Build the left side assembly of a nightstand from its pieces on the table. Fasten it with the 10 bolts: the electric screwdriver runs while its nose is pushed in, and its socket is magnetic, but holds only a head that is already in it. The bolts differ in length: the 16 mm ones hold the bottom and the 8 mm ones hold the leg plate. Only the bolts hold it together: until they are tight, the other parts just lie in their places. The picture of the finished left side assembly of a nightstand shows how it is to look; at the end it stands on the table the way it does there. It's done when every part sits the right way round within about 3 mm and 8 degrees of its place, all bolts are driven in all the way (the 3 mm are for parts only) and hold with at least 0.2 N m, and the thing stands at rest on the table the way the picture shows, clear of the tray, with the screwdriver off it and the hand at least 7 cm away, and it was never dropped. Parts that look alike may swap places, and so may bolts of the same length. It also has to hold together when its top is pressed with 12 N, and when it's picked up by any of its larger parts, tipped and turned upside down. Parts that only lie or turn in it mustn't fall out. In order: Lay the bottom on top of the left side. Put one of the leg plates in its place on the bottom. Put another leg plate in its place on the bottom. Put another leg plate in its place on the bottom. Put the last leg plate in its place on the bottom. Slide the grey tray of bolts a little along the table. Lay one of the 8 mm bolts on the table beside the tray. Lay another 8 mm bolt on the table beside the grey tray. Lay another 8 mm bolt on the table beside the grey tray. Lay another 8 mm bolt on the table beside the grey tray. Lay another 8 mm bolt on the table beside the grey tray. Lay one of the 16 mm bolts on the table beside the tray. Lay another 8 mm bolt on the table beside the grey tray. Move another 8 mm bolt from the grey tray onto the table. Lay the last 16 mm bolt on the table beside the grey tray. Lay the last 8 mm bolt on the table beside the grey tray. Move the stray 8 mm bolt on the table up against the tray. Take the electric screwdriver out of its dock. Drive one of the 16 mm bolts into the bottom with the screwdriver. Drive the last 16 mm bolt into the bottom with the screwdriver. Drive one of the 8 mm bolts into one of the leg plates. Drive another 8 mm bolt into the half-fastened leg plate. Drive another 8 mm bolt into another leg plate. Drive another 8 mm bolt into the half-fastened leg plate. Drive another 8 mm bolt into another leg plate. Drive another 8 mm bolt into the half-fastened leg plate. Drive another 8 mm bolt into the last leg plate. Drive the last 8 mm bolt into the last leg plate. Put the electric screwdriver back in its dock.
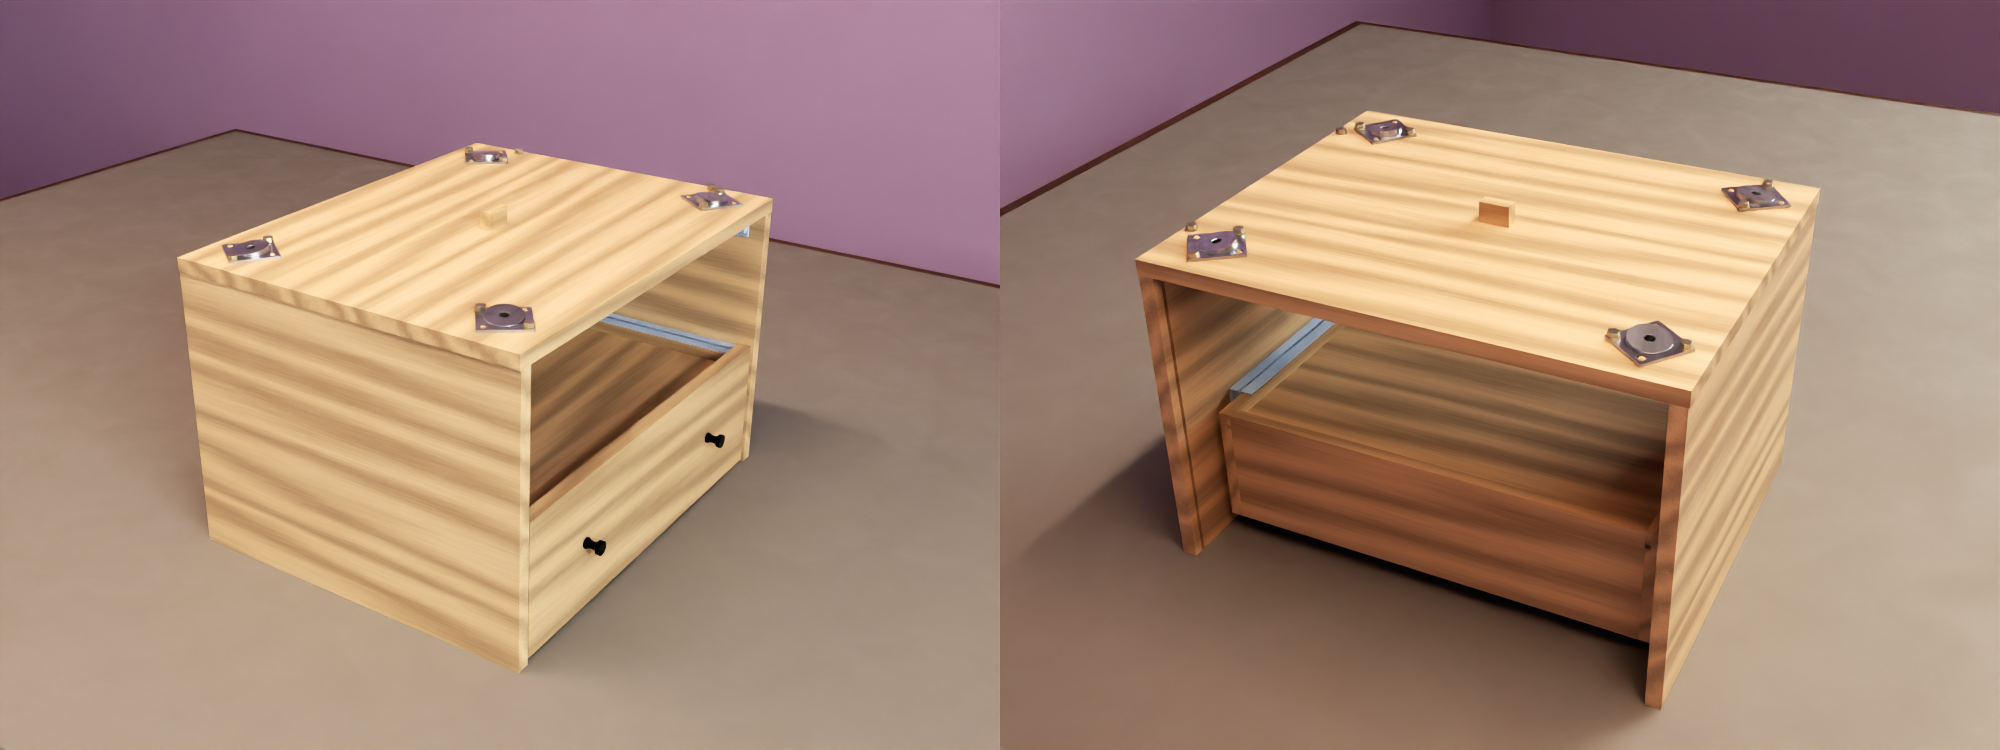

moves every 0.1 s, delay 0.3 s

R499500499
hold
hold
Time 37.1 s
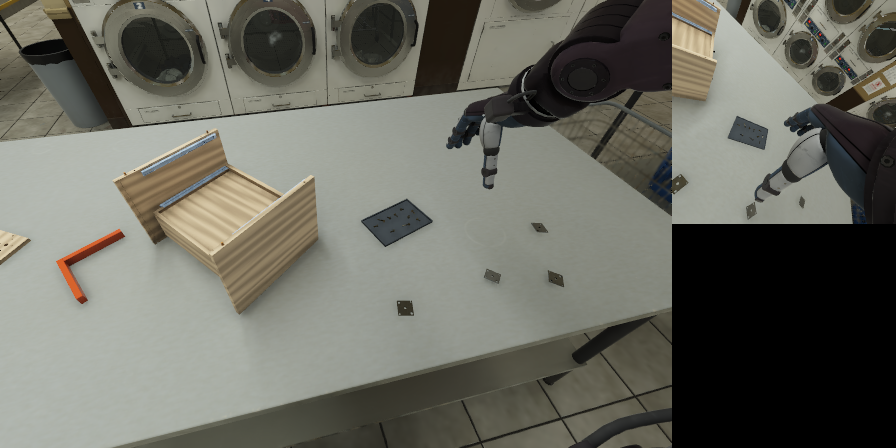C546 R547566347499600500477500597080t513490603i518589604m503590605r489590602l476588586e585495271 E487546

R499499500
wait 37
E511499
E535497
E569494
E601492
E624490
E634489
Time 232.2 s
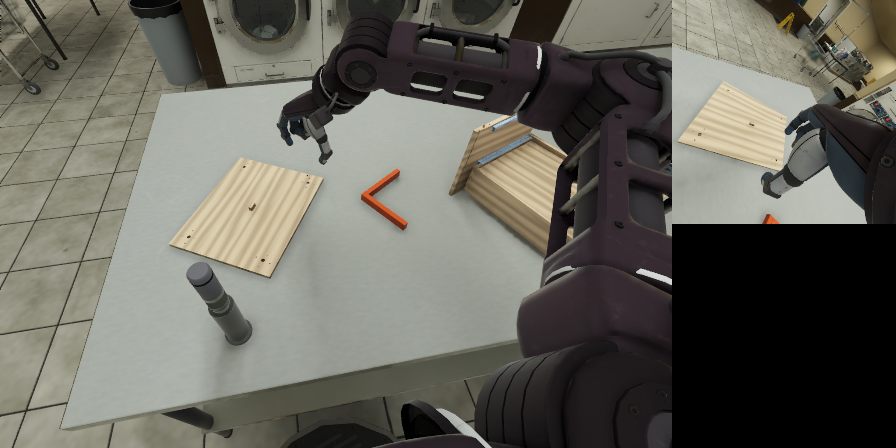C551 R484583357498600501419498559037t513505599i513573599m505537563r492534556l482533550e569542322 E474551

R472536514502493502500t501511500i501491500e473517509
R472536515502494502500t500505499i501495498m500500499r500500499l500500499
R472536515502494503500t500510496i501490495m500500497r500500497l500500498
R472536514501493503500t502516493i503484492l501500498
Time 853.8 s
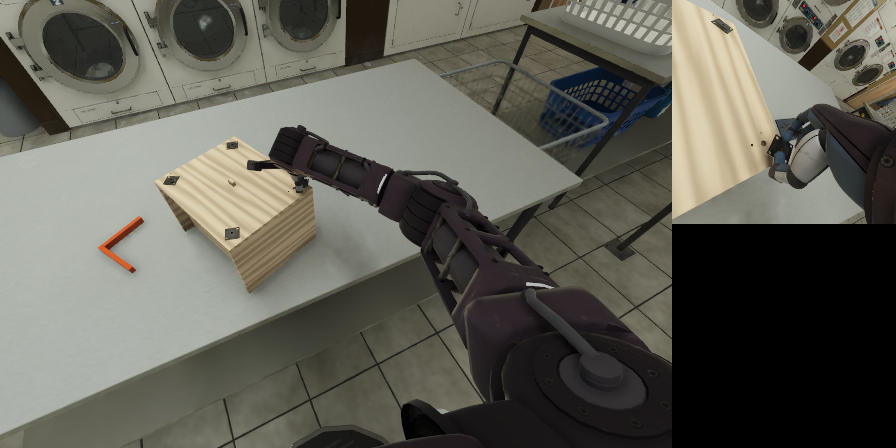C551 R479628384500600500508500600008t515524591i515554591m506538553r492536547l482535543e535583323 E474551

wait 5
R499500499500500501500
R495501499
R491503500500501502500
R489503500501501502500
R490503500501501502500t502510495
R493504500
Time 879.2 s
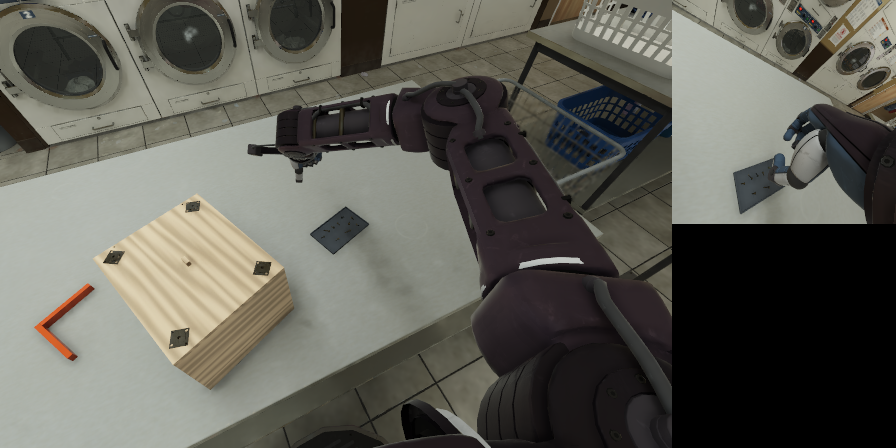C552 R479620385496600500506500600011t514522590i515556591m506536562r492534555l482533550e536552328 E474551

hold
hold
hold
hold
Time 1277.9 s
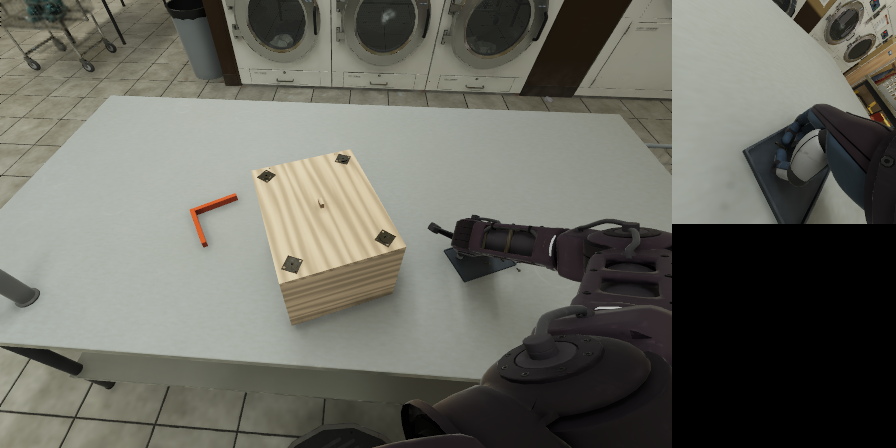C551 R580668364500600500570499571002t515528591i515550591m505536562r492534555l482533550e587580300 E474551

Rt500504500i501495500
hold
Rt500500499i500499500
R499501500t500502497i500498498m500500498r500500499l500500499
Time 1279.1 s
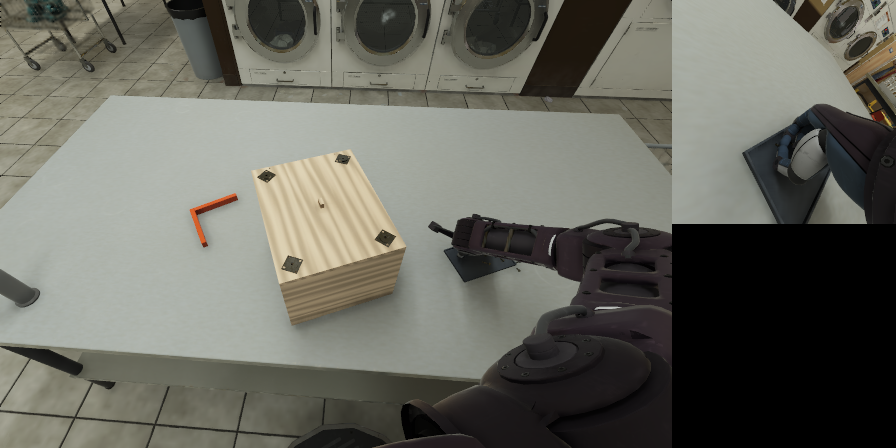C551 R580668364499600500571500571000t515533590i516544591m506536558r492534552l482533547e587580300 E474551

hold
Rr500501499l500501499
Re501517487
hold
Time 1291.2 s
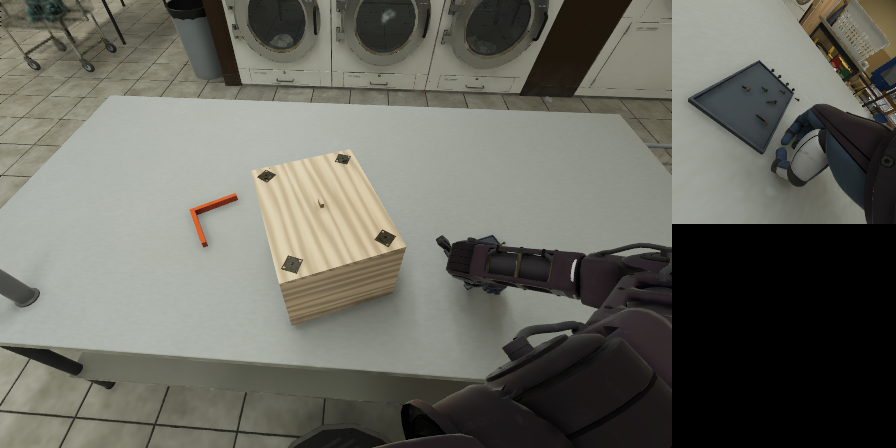C551 R581666340500600501595500531000t515530590i515549592m506536562r492534555l482533550e593580292 E474551

R500496496
hold
hold
hold
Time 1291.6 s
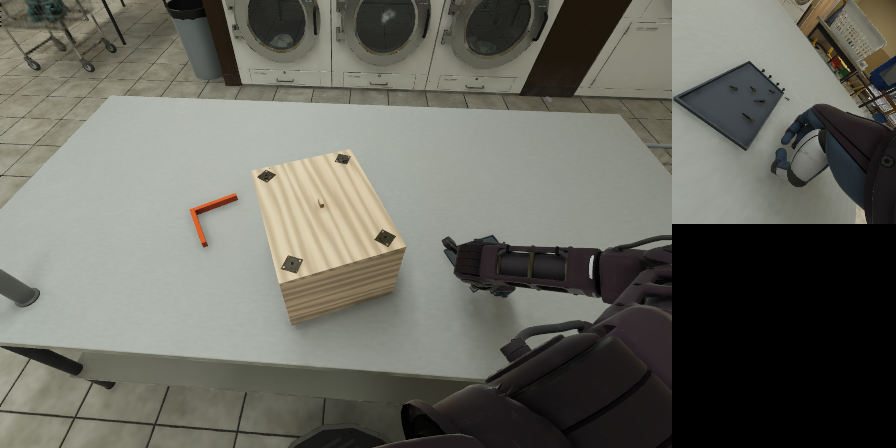C551 R582662336500600501595500531001t515529590i515550592m506536562r492534555l482533550e596575291 E474551

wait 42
R500500508500502500500
R501502525500504500500
R502505533500505500500
R501508527
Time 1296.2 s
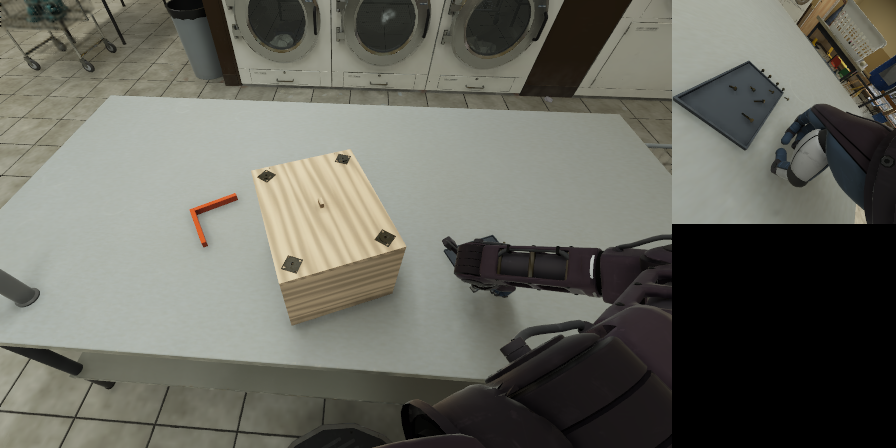C551 R582662337500600501595500530001t515529590i515550592m506536562r492534555l482533550e596574291 E474551

R500508515500502499500
hold
hold
hold
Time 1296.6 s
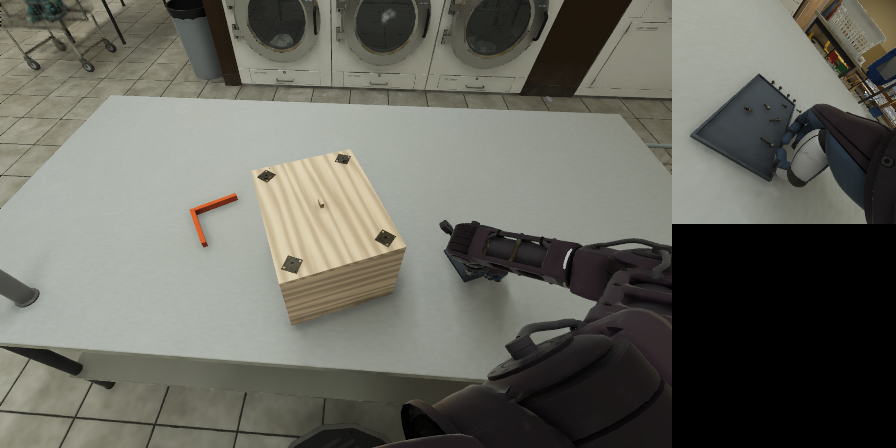C551 R583665348500600501597500525001t515529590i515550592m506536562r492534555l482533550e591581293 E474551

hold
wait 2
Re500496504
Re499491508
Re499488511
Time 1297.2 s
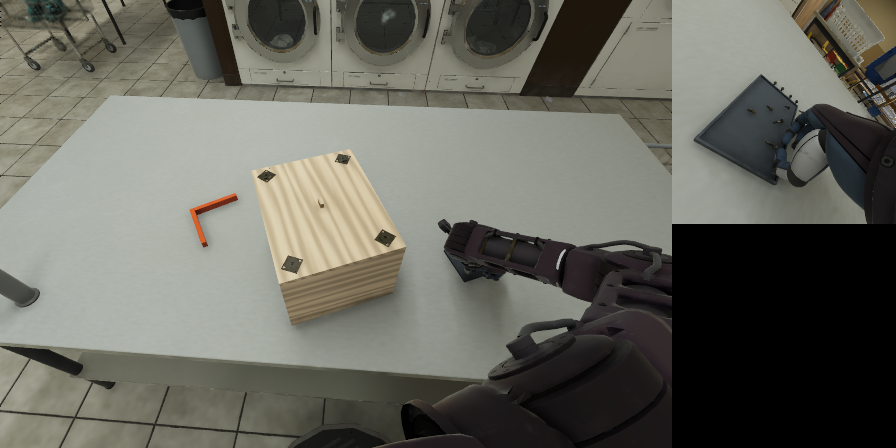C551 R583665349500600501597499524001t515529590i515550592m506536562r492534555l482533550e590583294 E474551

Re498487511
Re498489510
R500499500e497489510
Re497490510
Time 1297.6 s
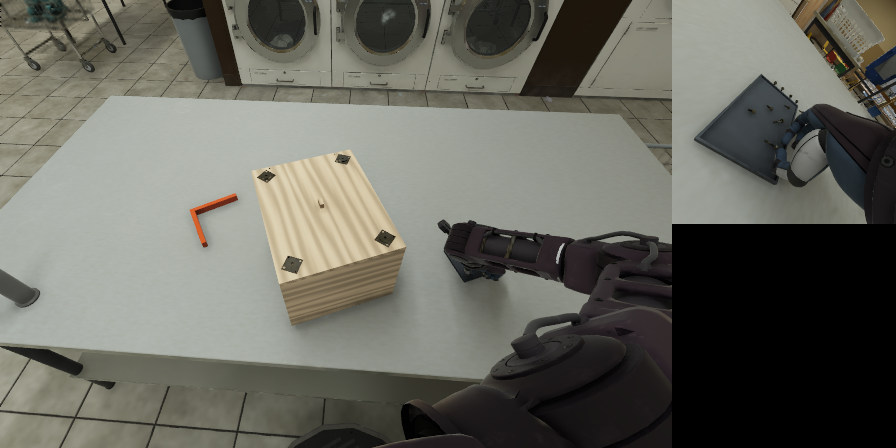C551 R583665349501600501597499524001t515529590i515550592m506536562r492534555l482533550e590580297 E474551

Re497490510
Re497491509
Re496491509
Re495491509
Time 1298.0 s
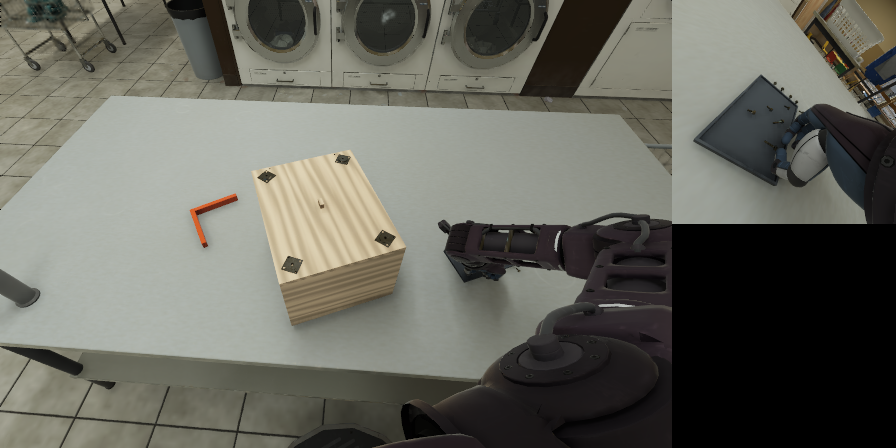C551 R584666349501600501597499524001t515529590i515550592m506536562r492534555l482533550e588576301 E474551

hold
hold
hold
hold
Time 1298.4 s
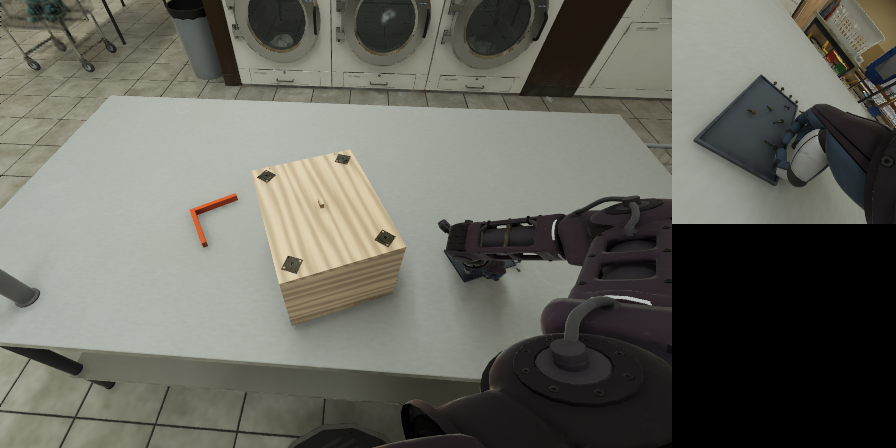C551 R584666349500600501597499524001t515529590i515550592m506536562r492534555l482533550e587572305 E474551

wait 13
R499500501
R498500502
R498500504500499500500
R498500504
R498500504
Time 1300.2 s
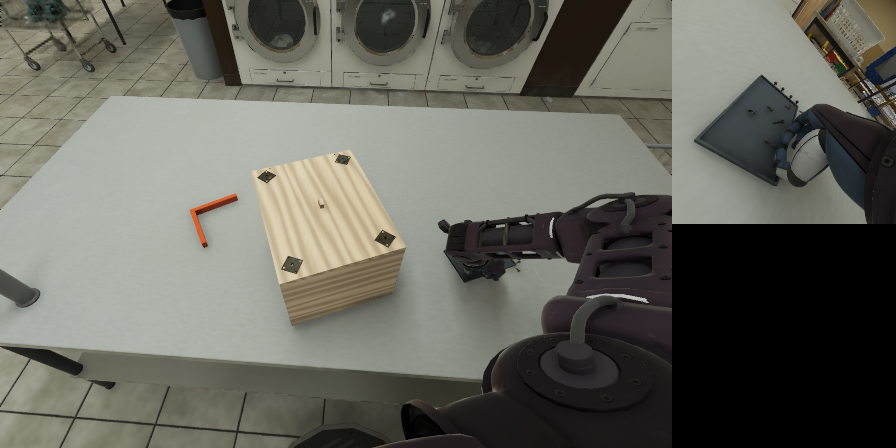C551 R583666349500600501597499524001t515529590i515550592m506536562r492534555l482533550e586572305 E474551

R498501503
R499501502500499500500
R500501500
R500502499
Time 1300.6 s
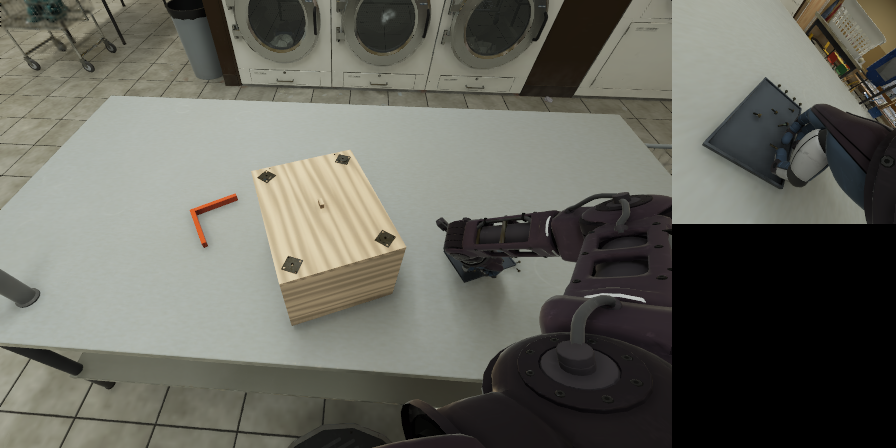C551 R583666351500600501597499525001t515529590i515550592m506536562r492534555l482533550e586572306 E474551

R499502500
R499502500
R499502499
R499503499
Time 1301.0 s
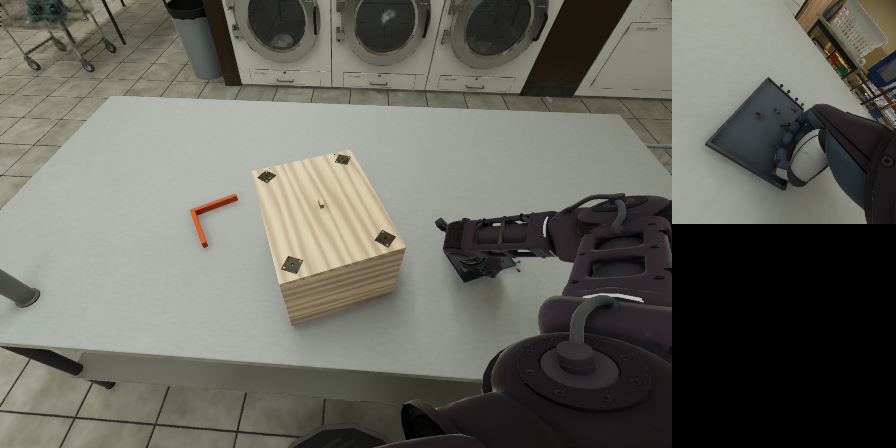C551 R583667351500600501597500526001t515529590i515550592m506536562r492534555l482533550e585573306 E474551

R499503499
hold
R499499500
hold
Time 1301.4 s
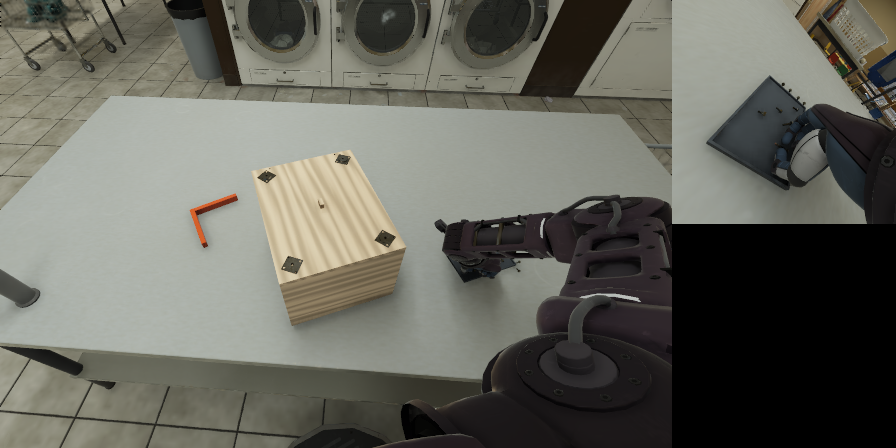C551 R583668351500600501597499526001t515529590i515550592m506536562r492534555l482533550e584574306 E474551

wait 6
R499500499i500501500
R499500498t500505500i500496500
R499500498500500501500i500495500
hold
Rt500503500i501495500
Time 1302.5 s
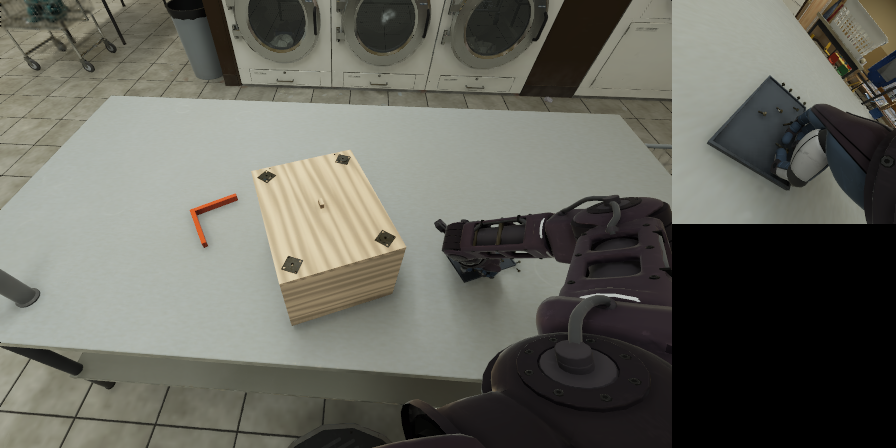C551 R583668351500600501597500526001t515529590i515550592m506536562r492534555l482533550e584574307 E474551

Rt500499500i500499500
Rt500501499i500498499m500500499r500500499l500500499
Rt500503498i500498498m500500498r500500497l500500498
Ri501497498m500500497
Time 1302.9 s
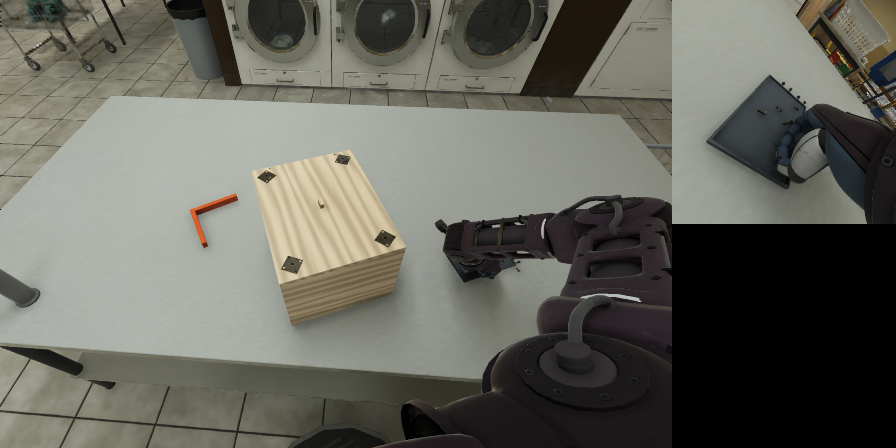C551 R583668351499600501597500526000t515533591i516545592m506536562r492534555l482533550e585574306 E474551

Rm500500497l500500498
Rm500500497r500500498l500500498
Rm500500497r500500498
Rt501503499r500500498l500501498
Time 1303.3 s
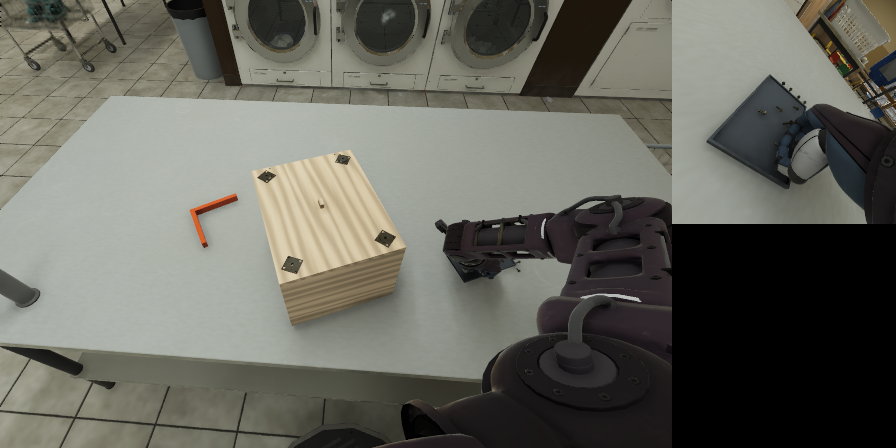C551 R583668351499600501597500526000t515534590i516544591m506536560r492534553l482533548e585574306 E474551

Rm500501498r500501498
hold
Rl500501499
Re505515487
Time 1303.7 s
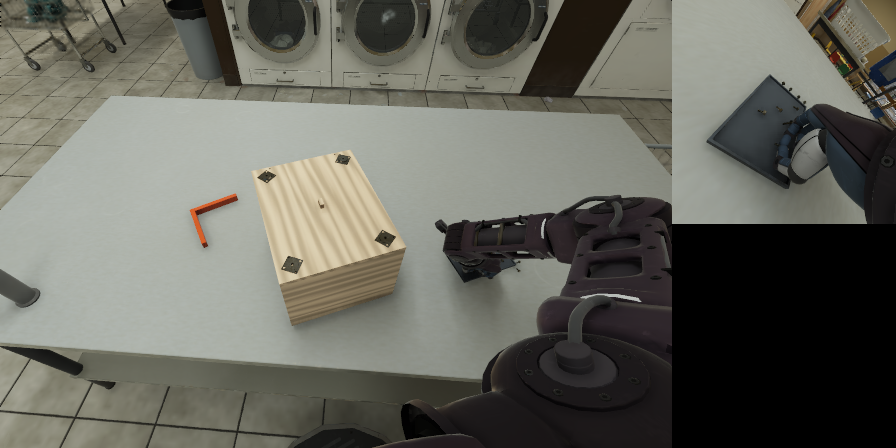C551 R583668351499600501597500526000t515534590i516544591m506536556r492534551l482533546e585574306 E474551

hold
hold
R499497500
R499494500
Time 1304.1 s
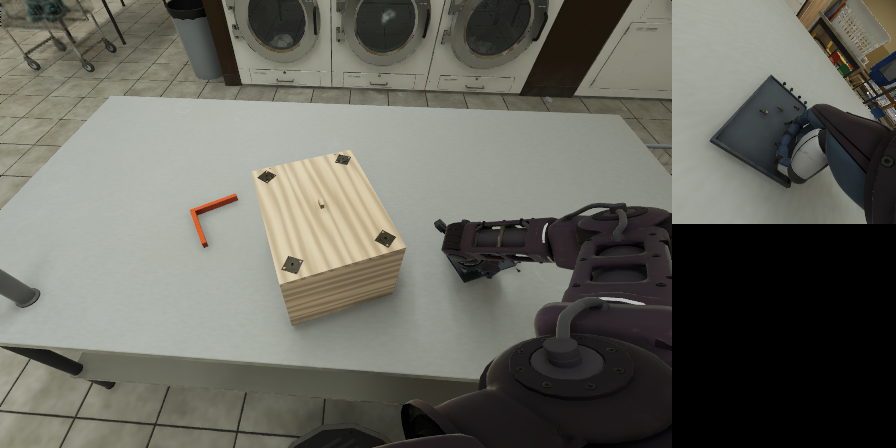C551 R583668351499600500597501526000t515534590i516544591m506537555r492535550l482534545e586576304 E474551

R500493499
R500492497
R501492495
R501494495
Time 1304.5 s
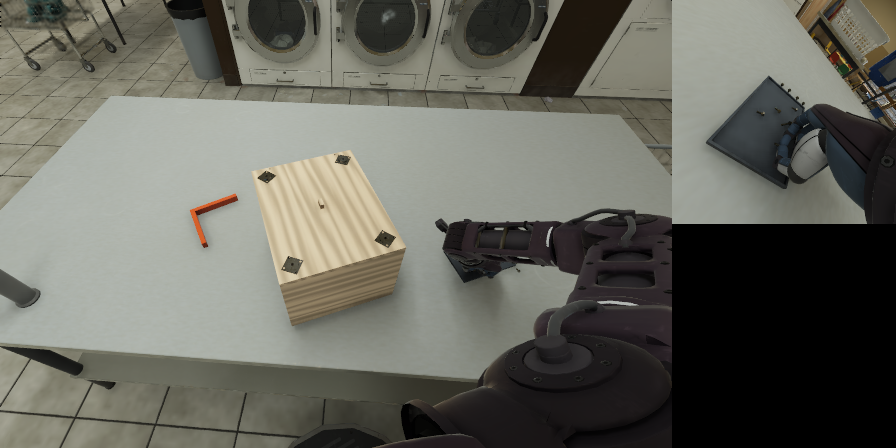C551 R583667351499600501597500526000t515534590i516544591m506537555r492535550l482534545e587576303 E474551

R501496496
R500498498
hold
R499500500
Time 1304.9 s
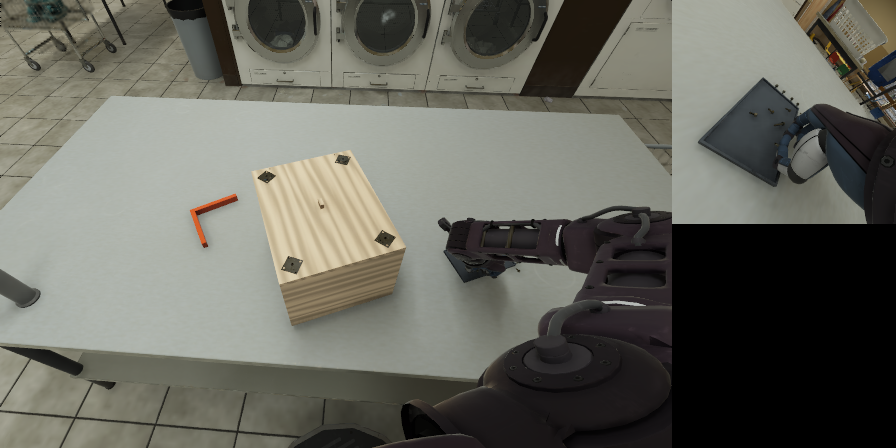C551 R583665349499600501597500526000t515534590i516544591m506537555r492535550l482534545e588574302 E474551

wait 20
R498499495
R495499484500498499500
R494500477500497499500
R495503480500497500500
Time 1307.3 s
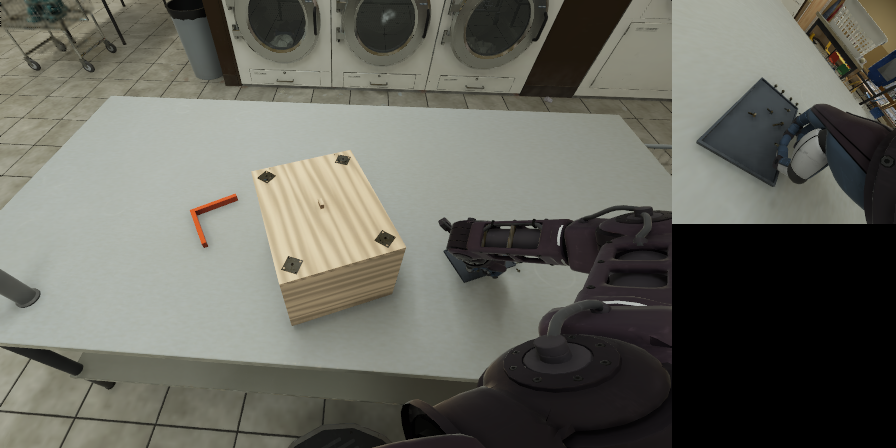C551 R583664349499600501597500526000t515534590i516544591m506537555r492535550l482534545e589574302 E474551

R496506487500498500500
R497508494
R498509498
R499508500t501503499
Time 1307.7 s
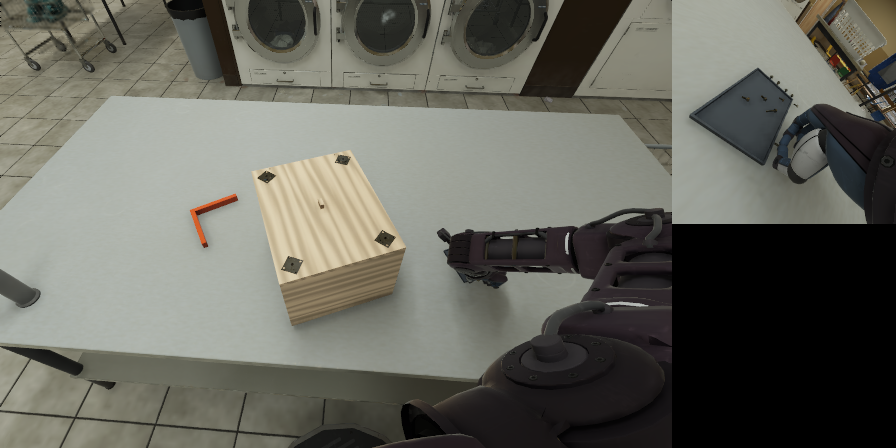C551 R582665342500600501596500529000t515534590i516544591m506537555r492535550l482534545e591573300 E474551

R499505499
R499502499
hold
hold
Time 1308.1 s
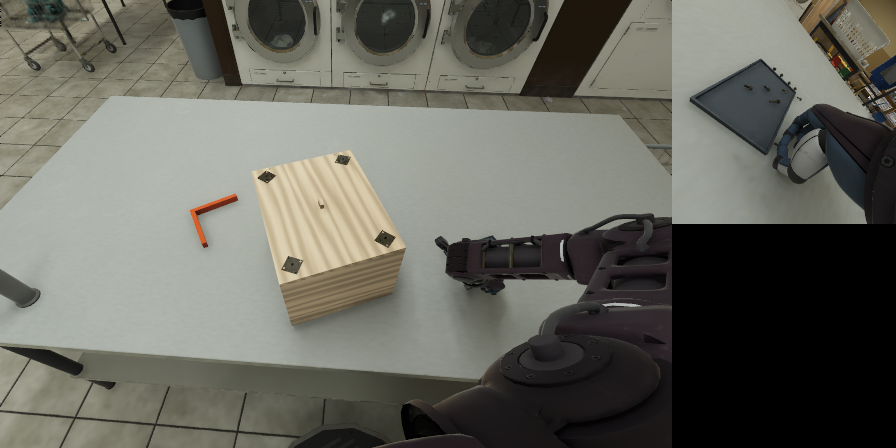C551 R581668341500600501595500530000t515534590i516545591m506537555r492535550l482534545e590575300 E474551

hold
hold
Rt501502499
Rt500501500i500499500
